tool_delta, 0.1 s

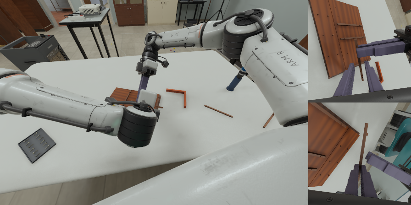R -66 346 299, -25 69 -68, 33 -60 -73, 7. L -29 351 275, 1 69 72, 25 -70 67, 28. Base. Head -20 50. Camera 493, 0 77 64, 100 0 0

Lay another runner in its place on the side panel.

R500500500500500500493 L500500503500500500496 B500500500
